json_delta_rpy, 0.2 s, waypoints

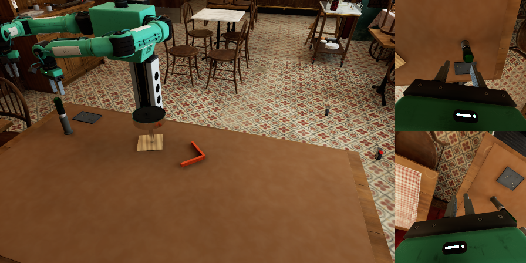R 507 -448 290, 0 0 -100, -57 83 0, 18. L 557 -131 263, 0 1 -100, -27 -96 -1, 52. Base. Camera 1484 879 864, -78 -23 -59, -29 96 0

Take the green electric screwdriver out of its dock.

{"right": {"rotation": {"roll": -0.1, "pitch": 0.0, "yaw": 0.0}}, "left": {"position": {"x": 0.9, "y": -20.9, "z": -9.8}, "rotation": {"roll": -0.4, "pitch": -0.3, "yaw": 9.1}}, "base": {"forward": 0.0, "left": -0.2, "turn_left": 0.0}}
